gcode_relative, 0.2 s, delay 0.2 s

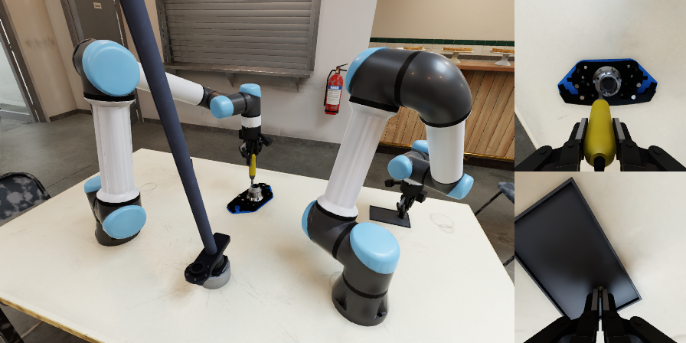R 503 -573 28, 0 0 -100, 85 -53 0, 2. L 446 41 186, 1 -2 -100, -94 34 -2, 29. Camera -506 -309 682, 83 28 -48, 33 -94 1

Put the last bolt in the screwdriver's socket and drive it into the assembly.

T1 G91 G1 X-0.2 Y2.5 Z15.8 A0.4 B0.4 C0.5 S1.0
T2 G91 G1 X0.0 Y0.0 Z0.0 A0.0 B0.0 C0.0 S19.6
